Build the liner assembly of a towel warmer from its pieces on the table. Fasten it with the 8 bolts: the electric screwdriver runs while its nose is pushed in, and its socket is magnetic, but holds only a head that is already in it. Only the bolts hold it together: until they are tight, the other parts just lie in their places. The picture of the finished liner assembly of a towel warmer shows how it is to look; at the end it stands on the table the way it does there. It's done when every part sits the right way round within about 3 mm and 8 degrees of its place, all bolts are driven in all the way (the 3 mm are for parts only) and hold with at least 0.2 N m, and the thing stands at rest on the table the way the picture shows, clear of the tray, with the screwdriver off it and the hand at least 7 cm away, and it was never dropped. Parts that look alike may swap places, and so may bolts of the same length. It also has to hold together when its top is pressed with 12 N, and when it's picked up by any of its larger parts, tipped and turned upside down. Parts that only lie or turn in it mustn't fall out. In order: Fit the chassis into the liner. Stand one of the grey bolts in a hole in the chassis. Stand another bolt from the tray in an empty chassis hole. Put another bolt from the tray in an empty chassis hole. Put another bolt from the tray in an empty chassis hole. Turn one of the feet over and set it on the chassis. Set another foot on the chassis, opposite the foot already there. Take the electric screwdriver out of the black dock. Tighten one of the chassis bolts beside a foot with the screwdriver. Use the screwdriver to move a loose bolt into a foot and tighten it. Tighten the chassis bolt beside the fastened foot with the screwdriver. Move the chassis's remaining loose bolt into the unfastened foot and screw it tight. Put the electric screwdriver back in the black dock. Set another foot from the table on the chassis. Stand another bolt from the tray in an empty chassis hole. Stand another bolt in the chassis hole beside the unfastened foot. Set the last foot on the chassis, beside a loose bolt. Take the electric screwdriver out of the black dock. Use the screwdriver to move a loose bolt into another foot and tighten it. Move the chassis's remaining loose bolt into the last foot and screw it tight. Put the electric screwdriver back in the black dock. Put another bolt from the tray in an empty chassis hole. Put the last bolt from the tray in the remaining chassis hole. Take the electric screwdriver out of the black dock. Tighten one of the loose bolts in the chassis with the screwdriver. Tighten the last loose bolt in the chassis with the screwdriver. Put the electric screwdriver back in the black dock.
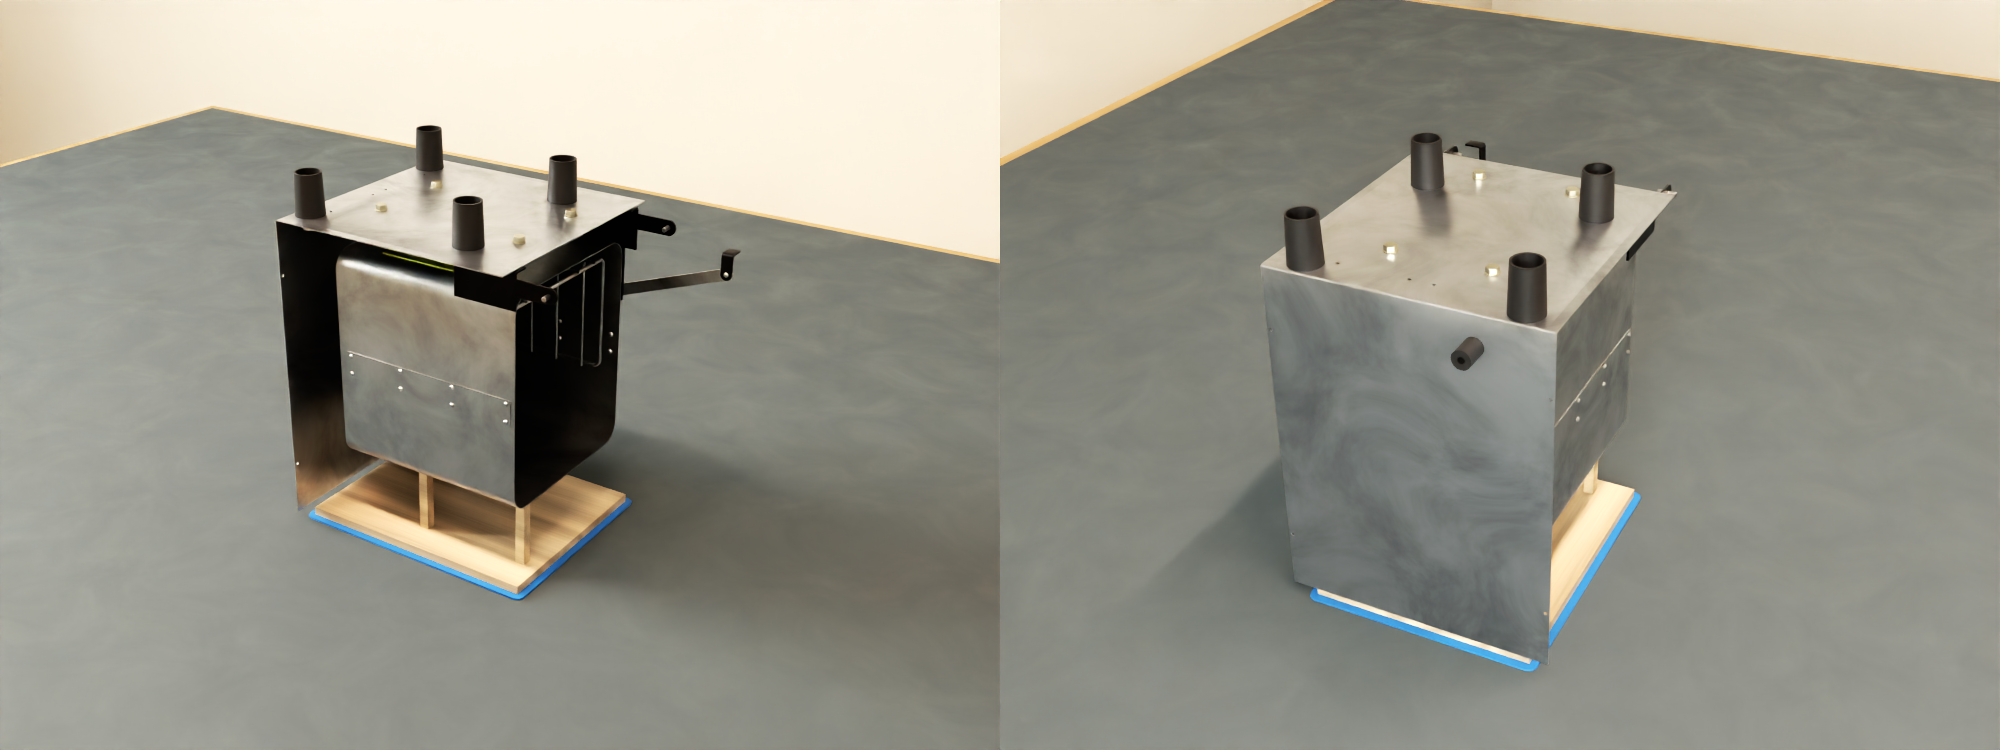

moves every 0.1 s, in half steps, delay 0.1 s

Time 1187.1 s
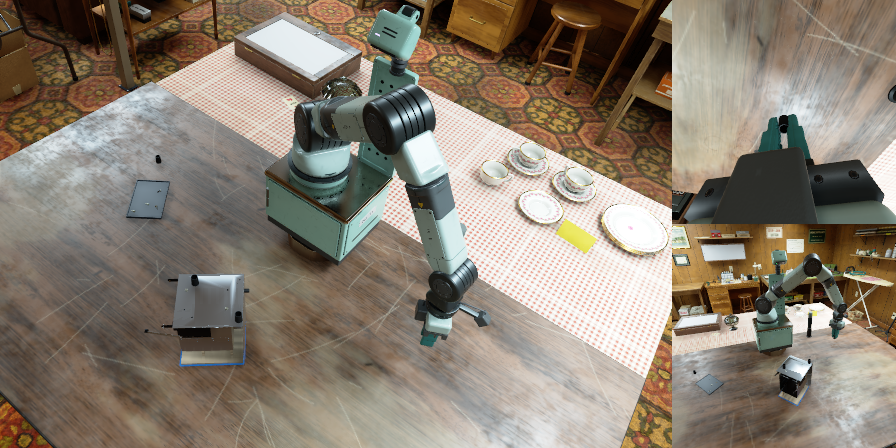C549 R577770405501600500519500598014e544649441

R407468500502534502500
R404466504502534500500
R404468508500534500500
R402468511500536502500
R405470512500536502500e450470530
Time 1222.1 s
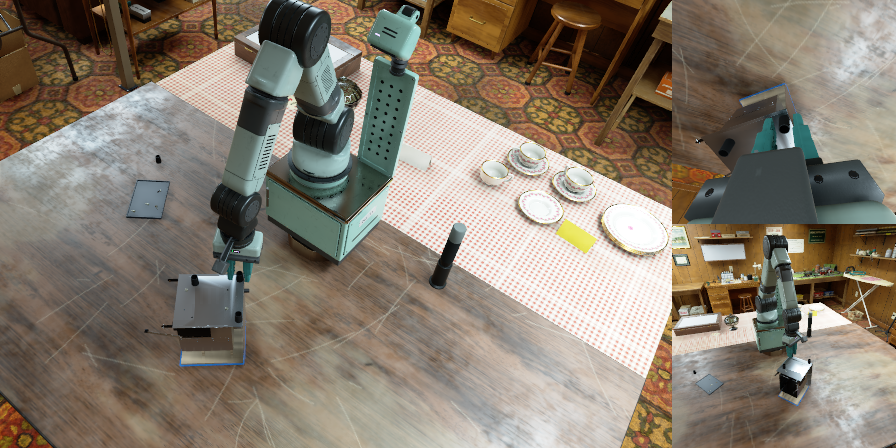C549 R474752428500600500600500492026e497626467

R502452500500500500496
R497450505500498500500
R490454512500496500500
R477478522500490498500
R465506534499486496500
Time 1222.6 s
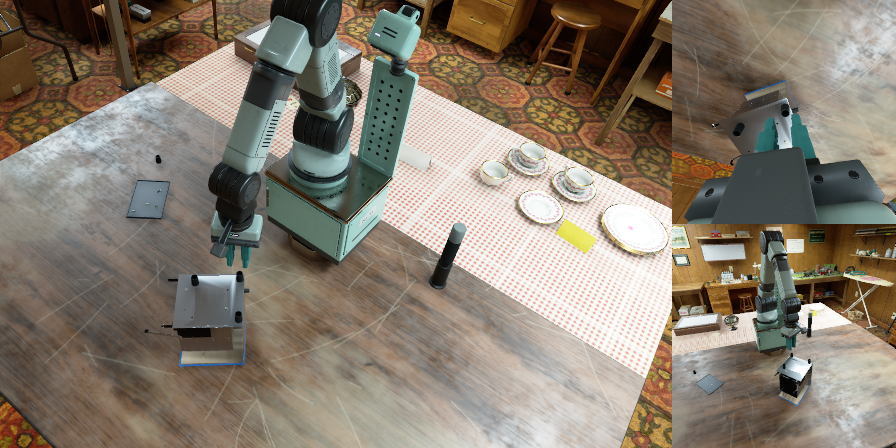C549 R473740429500600499600500493022e501621476

R456528545499480496500
R448536554497476496500
R441540562497474496500
R439542564497472496500
R441542562497472496500
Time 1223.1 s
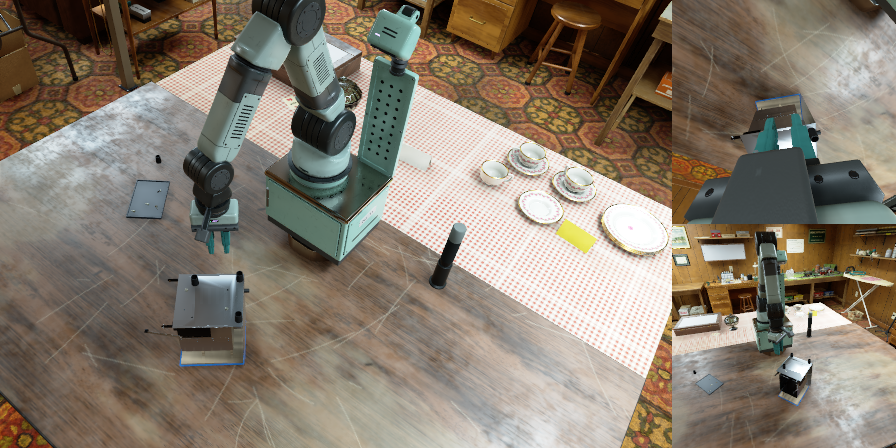C549 R460747441504600498599497513022e491623478

R441542564495472497500
R441544564495472497500
R439544566497472496500
R437544566497472496500e423532538
R437542564495472497500
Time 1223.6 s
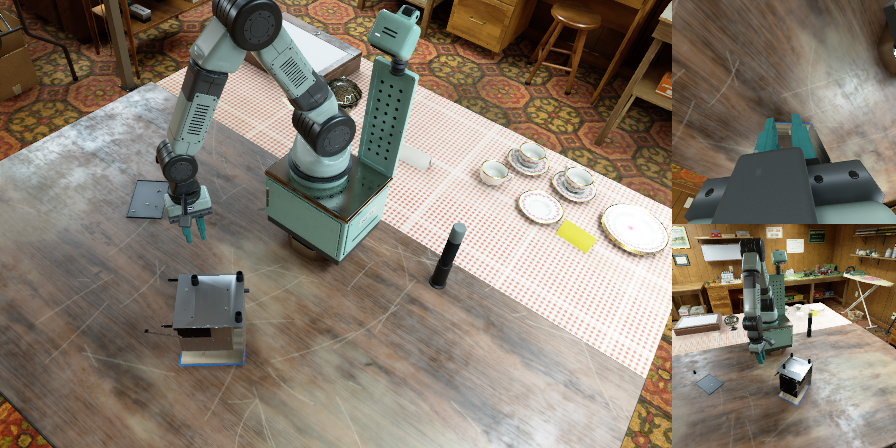C549 R443759459509600496592493539022e472629482

R439540562493472497500
R441542564495472497500
R441542564495474497500
R439544564493474497500
R439544566494472499500
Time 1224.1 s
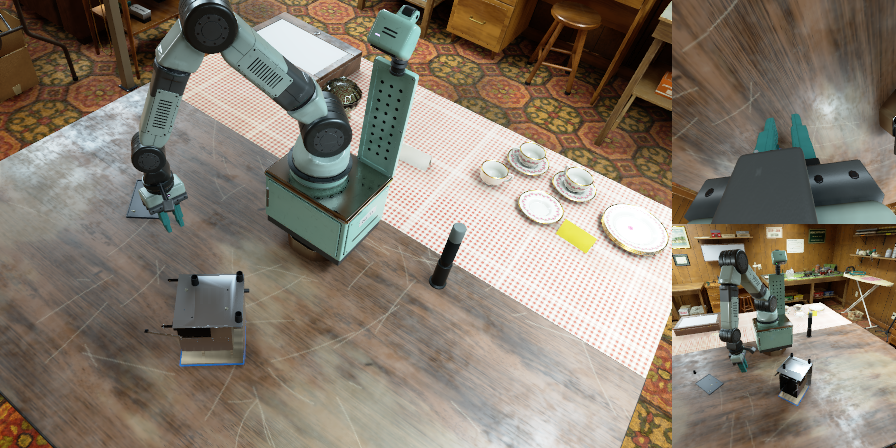C549 R426770476514599495579493561022e453640494

R441544566496472499500
R441542564493472497500
R441542564493474497500
R441542564494474499500
R442540561494474499500e466562558
